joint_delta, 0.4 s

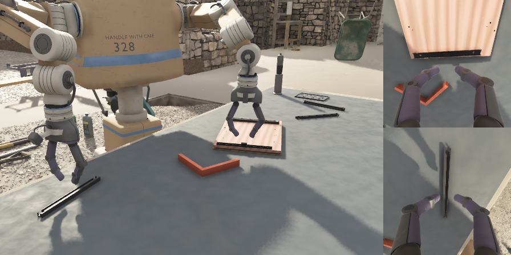R joints 106 45 -125 84 -66 12 -78, 430 -405 816, 0 0 -100, -89 -45 0, 28, tips 0 -23 146, 0 22 147. L joints 98 -9 -126 39 -69 32 0, 508 118 833, 0 -1 -100, 79 61 -1, 31, tips 0 24 146, 0 -23 146. Torso joints 447. Base. Camera 1201 -629 1196, -75 58 -33, 62 79 0

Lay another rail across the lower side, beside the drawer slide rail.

R495498500498505497502501t500500500i500500500 L500500500500500501500501t500500500i500500500 B500500500
